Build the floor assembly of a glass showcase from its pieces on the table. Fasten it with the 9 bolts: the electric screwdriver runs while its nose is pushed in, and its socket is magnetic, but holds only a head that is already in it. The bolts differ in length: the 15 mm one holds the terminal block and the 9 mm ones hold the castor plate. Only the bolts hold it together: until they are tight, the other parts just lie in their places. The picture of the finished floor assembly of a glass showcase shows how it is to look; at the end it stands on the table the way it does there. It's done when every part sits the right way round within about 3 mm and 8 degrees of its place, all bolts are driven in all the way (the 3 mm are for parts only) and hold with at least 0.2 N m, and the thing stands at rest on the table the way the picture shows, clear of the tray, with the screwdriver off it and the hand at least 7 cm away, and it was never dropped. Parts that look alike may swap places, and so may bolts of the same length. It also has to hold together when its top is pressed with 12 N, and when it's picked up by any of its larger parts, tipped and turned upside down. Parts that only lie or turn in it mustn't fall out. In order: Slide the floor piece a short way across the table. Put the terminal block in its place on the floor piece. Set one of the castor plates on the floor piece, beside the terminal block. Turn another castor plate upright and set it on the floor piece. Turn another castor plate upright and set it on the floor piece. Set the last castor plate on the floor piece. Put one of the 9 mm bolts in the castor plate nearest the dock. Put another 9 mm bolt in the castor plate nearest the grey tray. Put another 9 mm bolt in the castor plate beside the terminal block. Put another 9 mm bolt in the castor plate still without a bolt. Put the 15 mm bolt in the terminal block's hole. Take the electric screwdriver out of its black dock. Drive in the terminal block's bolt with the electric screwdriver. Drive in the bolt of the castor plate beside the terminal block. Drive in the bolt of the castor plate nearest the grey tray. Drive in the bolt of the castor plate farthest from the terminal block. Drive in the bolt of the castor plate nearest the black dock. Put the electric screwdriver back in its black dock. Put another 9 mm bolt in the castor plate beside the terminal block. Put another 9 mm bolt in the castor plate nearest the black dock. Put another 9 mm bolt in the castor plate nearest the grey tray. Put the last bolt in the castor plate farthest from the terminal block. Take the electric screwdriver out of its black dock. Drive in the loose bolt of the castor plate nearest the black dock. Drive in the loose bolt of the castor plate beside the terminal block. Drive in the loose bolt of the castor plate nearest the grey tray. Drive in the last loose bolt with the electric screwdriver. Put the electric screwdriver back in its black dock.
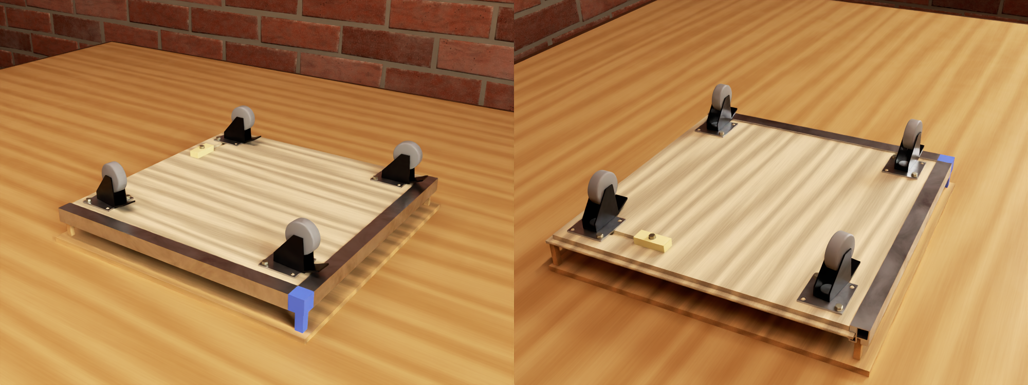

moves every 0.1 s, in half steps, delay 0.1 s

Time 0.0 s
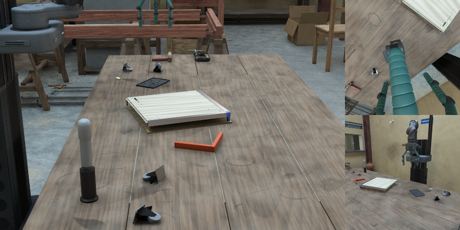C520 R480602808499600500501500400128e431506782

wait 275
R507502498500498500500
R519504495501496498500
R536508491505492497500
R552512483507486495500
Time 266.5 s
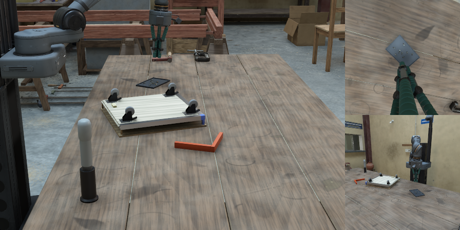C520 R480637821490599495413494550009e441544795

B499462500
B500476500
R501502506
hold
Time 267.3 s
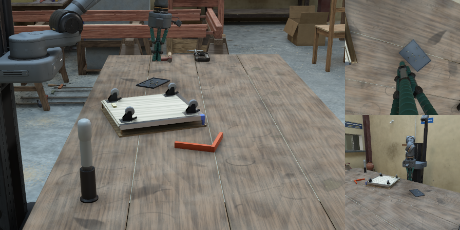C520 R480637807490599495413494550009e442544779

hold
hold
hold
hold
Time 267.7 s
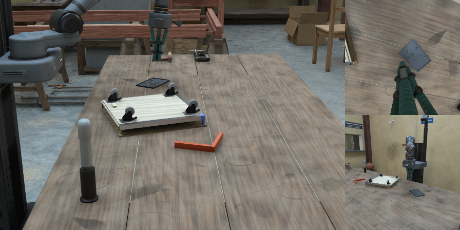C520 R480637807490599495413494550009e442544779

hold
R499500492501504498500
R498500480503508500500
R495498465507514501500
R492498450511522499500
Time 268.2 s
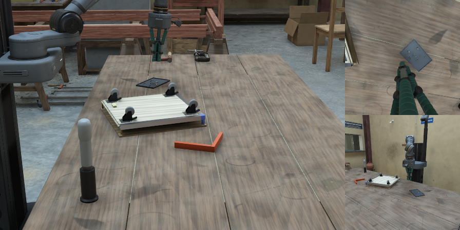C520 R480637806491599496414494551009e441542777

R490498430514530499500
R487496417516536500500
R486496409517540501500
R483494406517540504500
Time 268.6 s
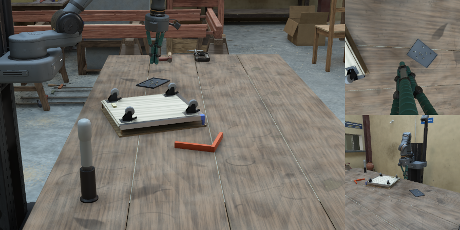C520 R478637791492599508428489569009e438533763

R480494404519540505500
R480496404519542508500
R482498405520542511500
R482502408520540511500
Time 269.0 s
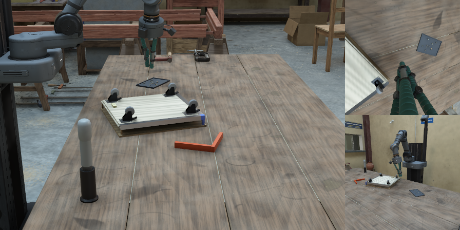C520 R474636770495597525454475585009e434526744

R482502408520538514500
R482500405520538514500
R482498405521538515500
R481498407522538518500
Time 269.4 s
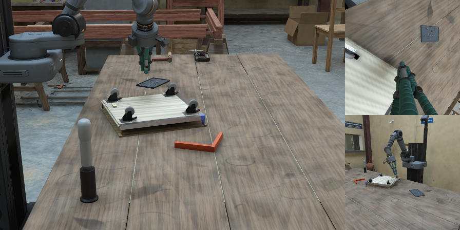C520 R471636749497591541484459590009e433525725

R482496405520536519500
R485496405519534521500
R483496404521534522500
R482498405522534523500
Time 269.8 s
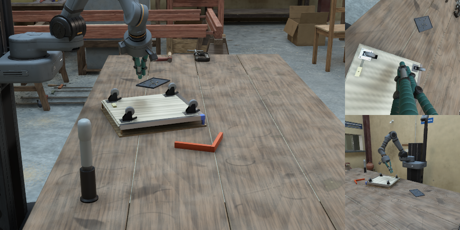C520 R467634728499583556515445582009e435527704

R485500405522532523500
R488500407521532525500
R486500409521530528500
R485500408523528529500
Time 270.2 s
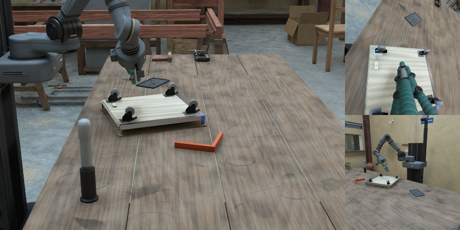C520 R464634706501572570545437564009e436535680

R483500406523528529500
R483500406523528529500
R484502409521524528500
R485506413521522528500
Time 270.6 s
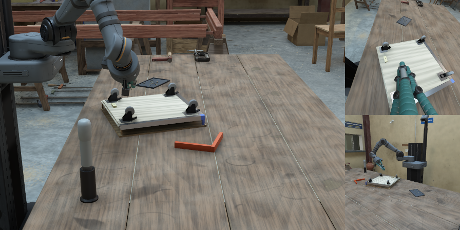C520 R461634685503558581571441540009e433548658

R488518426518518525500
R490530440515514520500
R494540459510510513500
R497548475505506509500
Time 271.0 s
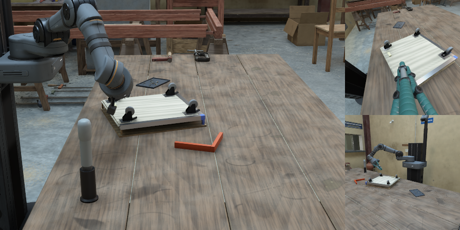C520 R457637668504547588585452522009e429565641

R502552488502502504500
R503552497
R502542501
R500530500
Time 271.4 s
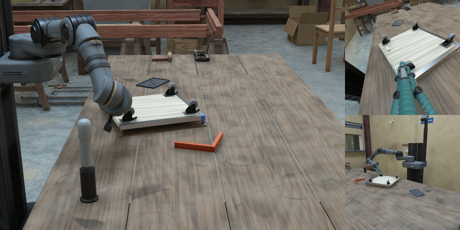C520 R457648665504544590588455518009e429578637

R501520498
R501512498
R501506498
hold
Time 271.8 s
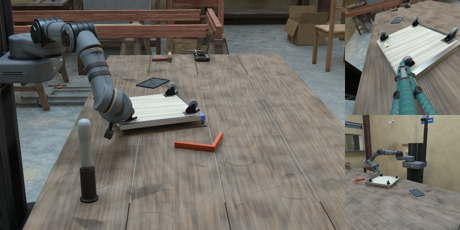C520 R457653665504544590587455518009e430581636

hold
hold
hold
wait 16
R496502502
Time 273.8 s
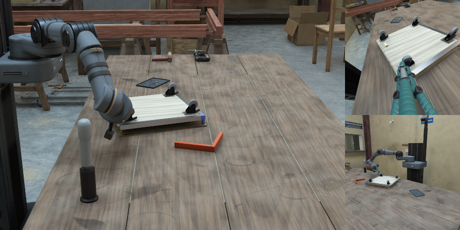C520 R457653664505545589587455518009e430582636

R491506505
R491508505
R493510502
R497510500
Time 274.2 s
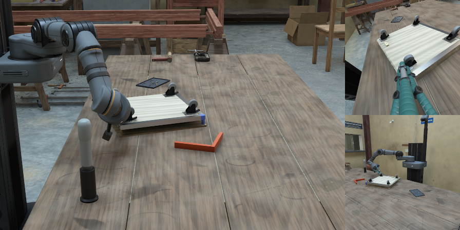C520 R456654665505545589587455518009e429581636

R500508500
R500504500
R500502500
R500502500
hold
